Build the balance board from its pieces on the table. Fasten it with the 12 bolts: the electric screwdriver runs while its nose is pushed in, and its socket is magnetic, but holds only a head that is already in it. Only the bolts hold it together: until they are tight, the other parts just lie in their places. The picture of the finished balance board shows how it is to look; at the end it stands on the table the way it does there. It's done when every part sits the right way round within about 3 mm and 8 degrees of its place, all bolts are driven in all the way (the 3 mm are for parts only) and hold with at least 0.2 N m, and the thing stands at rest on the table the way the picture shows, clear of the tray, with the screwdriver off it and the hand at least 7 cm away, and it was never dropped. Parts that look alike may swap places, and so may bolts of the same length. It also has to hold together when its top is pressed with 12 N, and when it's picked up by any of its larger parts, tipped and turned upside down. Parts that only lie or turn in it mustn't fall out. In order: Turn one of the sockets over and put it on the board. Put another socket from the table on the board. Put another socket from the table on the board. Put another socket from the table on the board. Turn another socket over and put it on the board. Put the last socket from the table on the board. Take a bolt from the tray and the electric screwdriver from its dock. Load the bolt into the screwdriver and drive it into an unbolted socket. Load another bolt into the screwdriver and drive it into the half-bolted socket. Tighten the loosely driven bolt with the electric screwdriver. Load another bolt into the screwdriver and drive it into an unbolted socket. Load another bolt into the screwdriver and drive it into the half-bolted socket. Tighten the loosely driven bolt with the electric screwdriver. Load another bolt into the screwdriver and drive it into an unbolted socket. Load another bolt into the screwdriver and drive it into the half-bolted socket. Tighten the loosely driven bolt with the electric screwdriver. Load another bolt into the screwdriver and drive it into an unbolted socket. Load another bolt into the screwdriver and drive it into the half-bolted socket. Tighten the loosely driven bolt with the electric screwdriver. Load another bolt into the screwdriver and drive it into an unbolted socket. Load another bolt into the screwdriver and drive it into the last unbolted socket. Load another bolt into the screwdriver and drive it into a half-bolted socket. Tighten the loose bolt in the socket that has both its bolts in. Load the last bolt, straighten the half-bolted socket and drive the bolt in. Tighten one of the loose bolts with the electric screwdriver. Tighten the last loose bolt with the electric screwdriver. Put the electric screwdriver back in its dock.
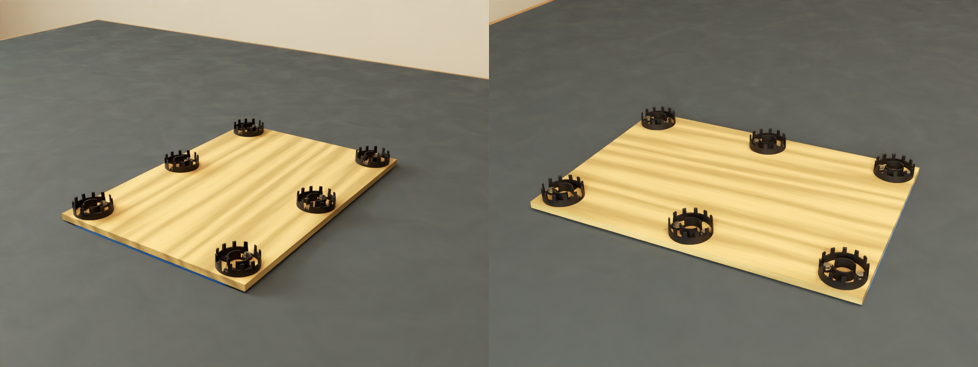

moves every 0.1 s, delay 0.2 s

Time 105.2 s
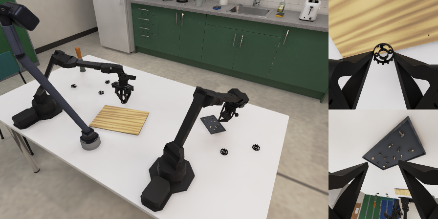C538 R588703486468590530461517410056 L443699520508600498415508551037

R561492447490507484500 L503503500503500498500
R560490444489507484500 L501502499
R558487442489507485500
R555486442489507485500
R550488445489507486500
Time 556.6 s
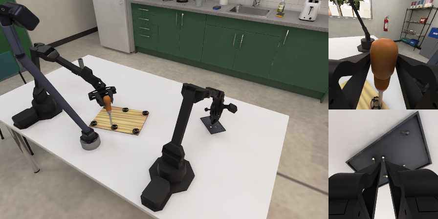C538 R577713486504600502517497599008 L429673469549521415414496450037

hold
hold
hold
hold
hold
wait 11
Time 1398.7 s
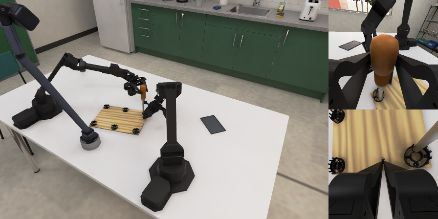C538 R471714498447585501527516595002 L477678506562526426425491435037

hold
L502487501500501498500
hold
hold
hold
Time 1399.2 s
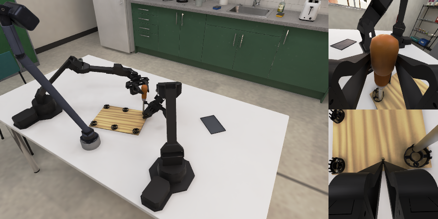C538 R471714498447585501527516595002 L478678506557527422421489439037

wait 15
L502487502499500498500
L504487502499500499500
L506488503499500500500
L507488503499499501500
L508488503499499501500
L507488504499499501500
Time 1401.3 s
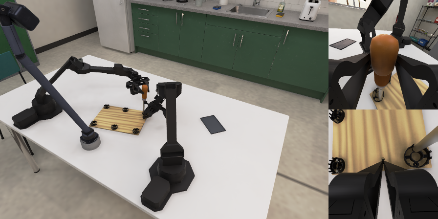C538 R471714498447585501527516595002 L479678506556527422421488439037

L506488503499500501500
hold
L503488503
hold
hold
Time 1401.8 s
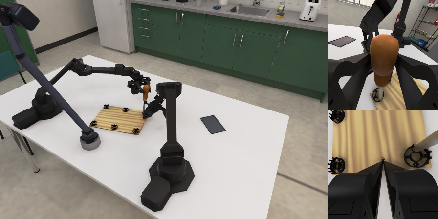C538 R471714498447585501527516595002 L480678506555529422422484439037

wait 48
L501485502500499497500
L501479499500498496500
L501474498501495495500
L502473498502491495500
L501473498503488495500
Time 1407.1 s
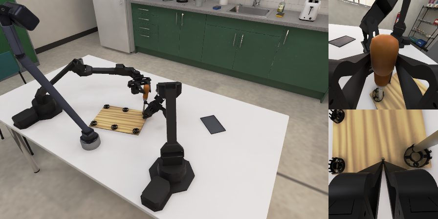C538 R471714498447585501527516595002 L481678507556529422423483439037

L501473499503486495500
L500473499503486495500
L499474499503488495500
L499474498502492495500
L499474498
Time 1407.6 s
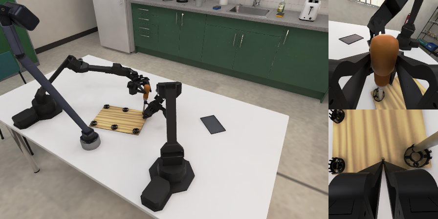C538 R471714498447585501527516595002 L481678508566531432433484428037

L499474498501498495500
hold
hold
hold
hold
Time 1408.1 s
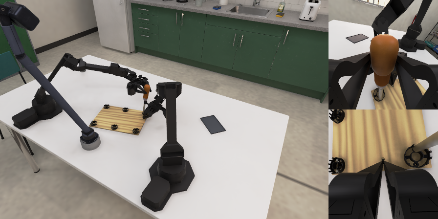C538 R471714498447585501527516595002 L481678508571532438439485422037

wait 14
L499474497500499495500
L500474498501498495500
L500473498501494495500
L500473498502490495500
L500473499503486494500
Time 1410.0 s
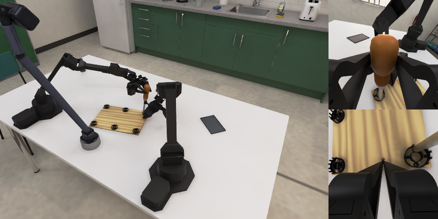C538 R471714498447585501527516595002 L481678508572532439440485421037

L500473499504483494500
L499474499504484495500
L499475499503487495500
L498475498502491495500
hold
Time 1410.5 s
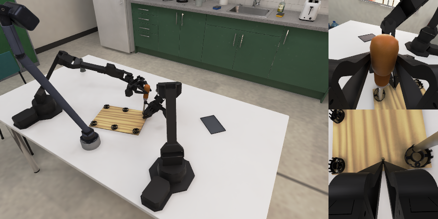C538 R471714498447585501527516595002 L482678509583534456457489410037

L499476497
hold
hold
hold
hold
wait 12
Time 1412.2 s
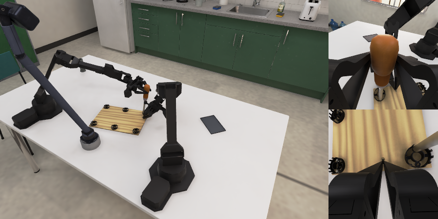C538 R471714498447585501527516595002 L481678509586534461462490408037

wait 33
L499476497
L498475496500499494500
L496474496501498493500
L493474495502495492500
L492475494503494492500
L492476495503493493500
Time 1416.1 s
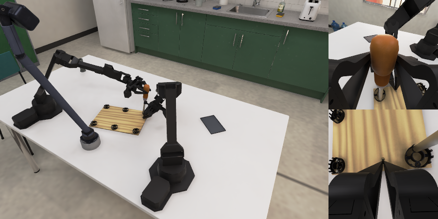C538 R471714498447585501527516595002 L481677509587532463463492407037

L494477497
hold
L497478499
hold
hold
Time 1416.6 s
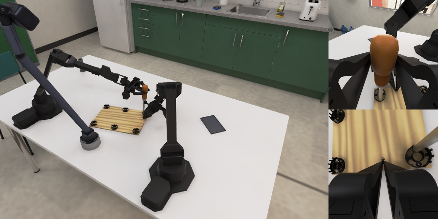C538 R471714498447585501527516595002 L479677508590531469469496405037

hold
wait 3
L498478498500500496500
hold
hold
hold
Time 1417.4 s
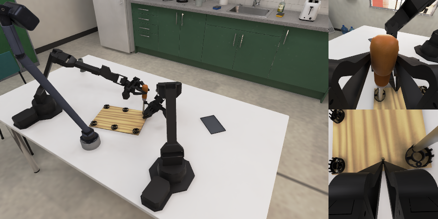C538 R471714498447585501527516595002 L479677509590530469469495405037

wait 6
L499478498
L502482499499503496500
L505485499498507497500
L506485499497513497500
L506486499497517497500
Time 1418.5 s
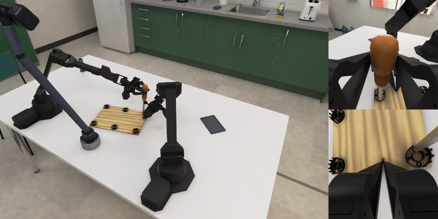C538 R471714498447585501527516595002 L479677508590530469469495405037

L504486496498522497500
L503486495498524497500
L503487496498524497500
L503487496499522497500
L502487497499518497500
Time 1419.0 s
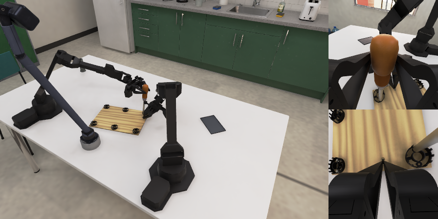C538 R471714498447585501527516595002 L479678508579529446446490416037

L502487498500513497500
hold
L502487501
hold
hold
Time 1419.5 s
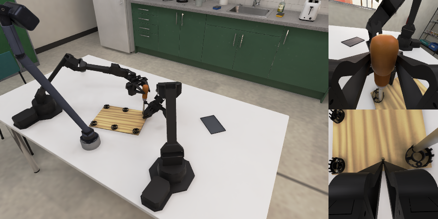C538 R471714498447585501527516595002 L479678507567529431431488429037

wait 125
L501487502
L500489502
L499494501501500498500
L498501502501500499500
L498506501502501500500
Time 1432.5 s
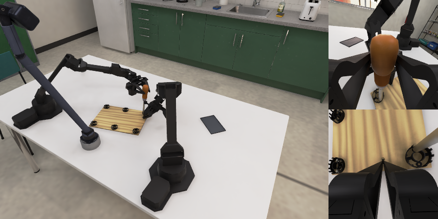C538 R471714498447585501527516595002 L479678507566528430430488429037

L497510501502501501500
L497512500
L497513499
hold
hold
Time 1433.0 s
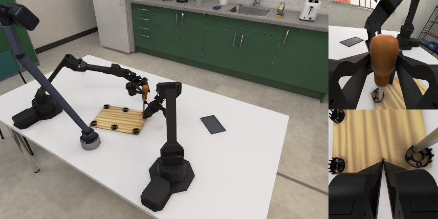C538 R471714498447585501527516595002 L479679506566528430430489429037

L498503499501500500500
L499489498501500498500
L500479497501500497500
L500474497501501496500
L500474497501501496500
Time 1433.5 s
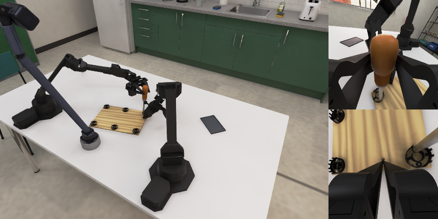C538 R471714498447585501527516595002 L479678507566528430430489429037

L500474497
hold
hold
hold
hold
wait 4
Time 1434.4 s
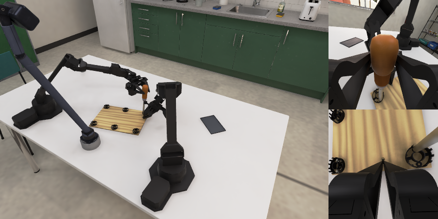C538 R471714498447585501527516595002 L479678506566528430430490430037

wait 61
L500475499499499496500
L500476499499497496500
L501477499499495496500
L502477500500492496500
L502477499501490496500
L502478499501491496500
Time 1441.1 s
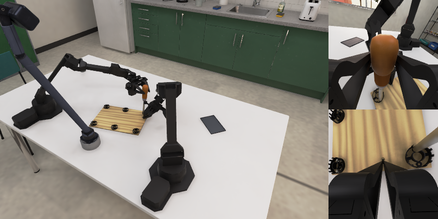C538 R471714498447585501527516595002 L479678507567528432432489428037

L502478498501493496500
L501478497
hold
hold
hold
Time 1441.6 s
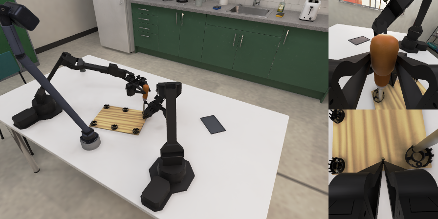C538 R471714498447585501527516595002 L480678508574529439440488421037

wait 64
L500473496
L501464496500500493500
L501458496
L502455496499500492500
L502453497
L502451497
hold
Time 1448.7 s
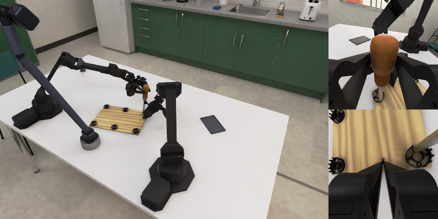C538 R471714498447585501527516595002 L480678508575530440441488420037

L502453497
hold
hold
hold
hold
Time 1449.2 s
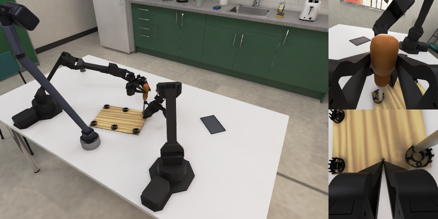C538 R471714498447585501527516595002 L480677508575529440441488420037

hold
hold
hold
hold
hold
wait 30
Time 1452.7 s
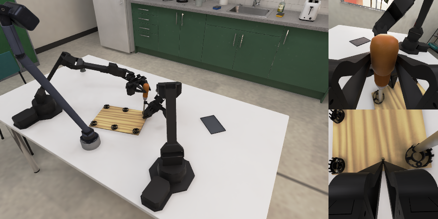C538 R471714498447585501527516595002 L480676508575529440441488420037

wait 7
L500459498
L500457499
L498455500500501492500
L494453500500502490500
L490451500501504488500
L484450499502506486500
L481453499502507486500
L482455499502507487500
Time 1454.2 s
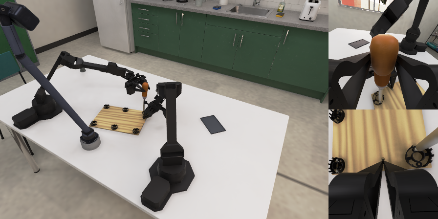C538 R471714498447585501527516595002 L478673507573526437437493423037

L486457500501505488500
L490460500
L494463501
hold
hold
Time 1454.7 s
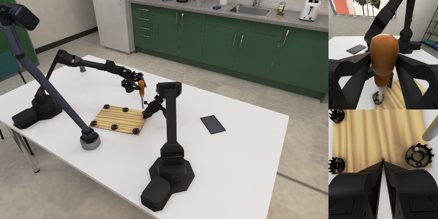C538 R471714498447585501527516595002 L474670506571523433431499427037

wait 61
L500471500499500494500
L504479497499500496500
L508485496
L513489495
L515492494
L514490495
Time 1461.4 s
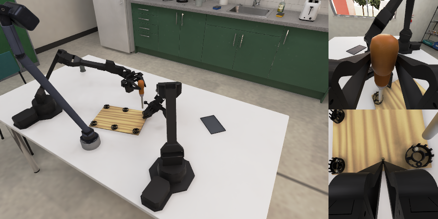C538 R471714498447585501527516595002 L474670506571523433431499427037

L509489496
L505490497499501497500
L502489497
hold
hold
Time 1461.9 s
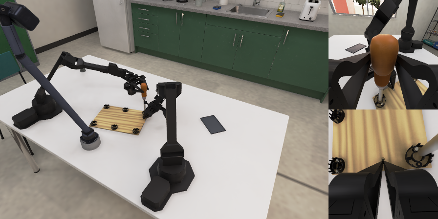C538 R471714498447585501527516595002 L477675505570523433431497427037

L502481498499500496500
hold
hold
hold
hold
hold
hold
hold
hold
hold
hold
hold
hold
hold
hold
hold
hold
hold
hold
hold
hold
hold
hold
hold
L501481498
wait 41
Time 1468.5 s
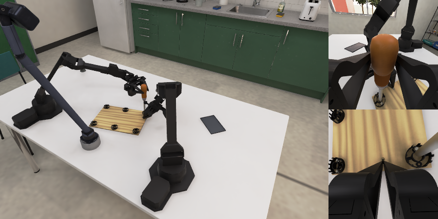C538 R471714498447585501527516595002 L477676505570524432431497428037

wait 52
L503481499
L504482500
L505484501
L506484501
L505482501
L505482501
